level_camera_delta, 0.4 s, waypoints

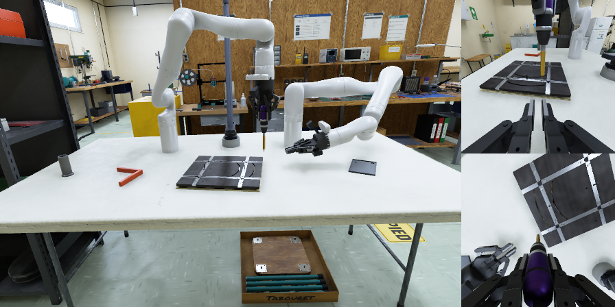R 128 198 1027, -1 100 -1, -83 0 56, 31. L 241 347 1014, -97 26 1, 1 0 100, 11. Camera 430, -1 33 94, 100 4 0

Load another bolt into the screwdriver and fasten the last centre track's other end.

R421524527500500500490 L599499501498501462499
